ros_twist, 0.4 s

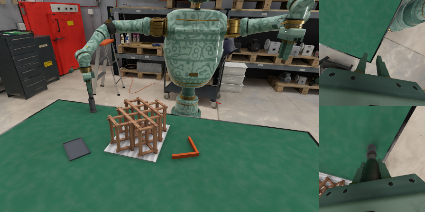R 208 -673 160, -1 3 -100, -93 -36 0, 34. L 465 335 447, 0 0 -100, -100 5 0, 26. Base. Camera 1309 -238 628, -88 1 -47, 0 100 2

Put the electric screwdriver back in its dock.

right_twist: {linear: {x: 0.001, y: -0.002, z: -0.013}, angular: {x: 0.00, y: 0.00, z: 0.00}}
right_gripper: {position: 0.024}
left_twist: {linear: {x: 0.000, y: 0.000, z: 0.000}, angular: {x: 0.00, y: 0.00, z: 0.00}}
left_gripper: {position: 0.026}
cmd_vel: {linear: {x: 0.000, y: 0.000}, angular: {z: 0.000}}
